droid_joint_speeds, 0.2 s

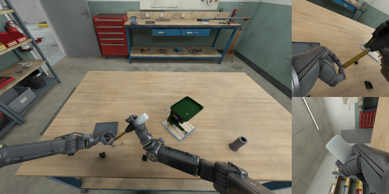R joints 29 19 -77 84 54 54 104, 444 73 236, -4 65 76, 99 11 -4, 0, tips 15 44 98, 17 47 105, 4 36 100, -10 42 104, -24 55 93. L joints 61 67 -110 107 13 9 128, 410 164 86, -19 -86 -47, -96 7 27, 0, tips 15 -33 90, 16 -46 91, 6 -38 54, -9 -36 48, -19 -35 44. Torso joints 757. Base. Camera 136 2 672, 72 0 -69, 0 -100 0

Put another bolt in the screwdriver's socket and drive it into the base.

[0.00, 0.00, 0.00, 0.00, 0.00, 0.00, 0.00, 1.00, 0.000, 0.000, 0.000, 0.000, 0.000, 0.000, 0.000, 0.000, 0.000, -0.006, 0.003, 0.001, 0.000, 0.000, 0.000, 0.03, 0.02, -0.03, -0.01, -0.01, 0.03, 0.02, 1.00, 0.000, 0.000, 0.000, 0.000, 0.000, 0.000, 0.000, 0.000, 0.000, 0.000, 0.000, 0.000, 0.000, 0.000, 0.000, 0.000, 0.000, 0.000, 0.00]
